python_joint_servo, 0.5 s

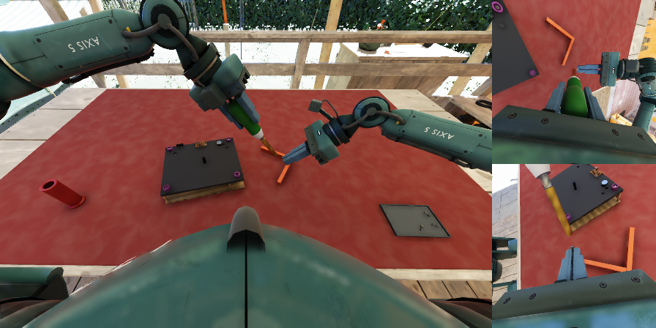R joints 74 60 -81 112 -67 56 -41, 417 -120 132, 0 70 -71, 99 -10 -10, 2. L joints 100 35 -84 106 -68 66 55, 424 -2 259, 0 -58 -82, -26 -79 56, 35. Torso joints 318. Base. Head 0 50. Camera 107 0 481, 64 0 -77, 0 -100 0
right.servo_j([1.294, 1.052, -1.405, 1.961, -1.168, 0.976, -0.716])
right.gripper.move(0.002)
left.servo_j([1.738, 0.616, -1.468, 1.841, -1.182, 1.145, 0.953])
left.gripper.move(0.035)
torso.move(0.318)
base.move(0.000, 0.000, 0.000)
head.move(0.000, 0.872)

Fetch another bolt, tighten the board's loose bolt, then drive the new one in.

right.servo_j([1.269, 1.017, -1.388, 1.949, -1.176, 0.950, -0.841])
right.gripper.move(0.000)
left.servo_j([1.738, 0.617, -1.467, 1.842, -1.181, 1.145, 0.952])
left.gripper.move(0.001)
head.move(0.000, 0.871)
